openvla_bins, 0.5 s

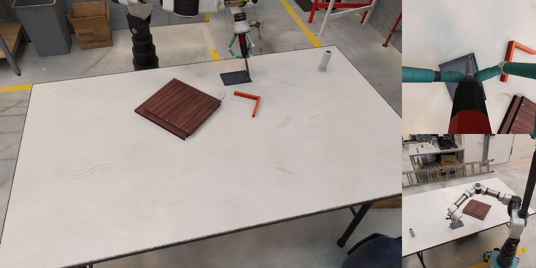R 233 -370 1567, 19 91 36, -55 40 -73, 18, tips 0 -15 166, 13 7 166, -15 8 166. Base. Camera 1783, 1 -66 -76

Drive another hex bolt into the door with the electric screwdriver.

117 128 161 51 162 100 5 128 128 128 128 128 128 128 128 128 128 128 128
